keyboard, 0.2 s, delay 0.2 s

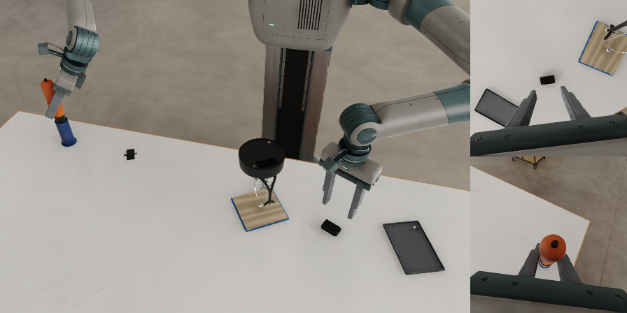R -557 735 997, -57 82 -5, -9 0 100, 36. L 255 786 659, 0 100 0, -76 0 65, 61. Base. Camera 1626, 0 68 73, 100 1 0

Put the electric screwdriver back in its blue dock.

R> x10
